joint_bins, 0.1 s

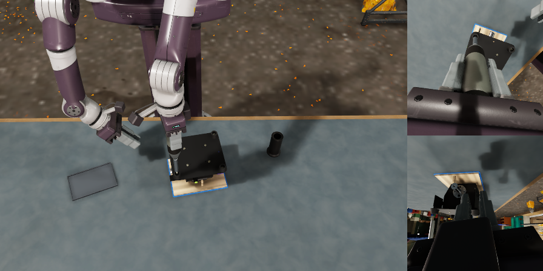R joints 8 53 52 63 74 43 1, 437 -95 117, 7 65 -76, -98 -11 -19, 18. L joints -16 62 -12 80 0 48 124, 561 44 297, 2 0 -100, -95 -31 -2, 35. Torso joints 859. Base. Camera 1145 117 1101, -59 1 -81, 2 100 -1

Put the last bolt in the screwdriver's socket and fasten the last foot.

128 128 128 128 128 128 128 48 128 129 128 128 128 127 128 70 128 128 128 128
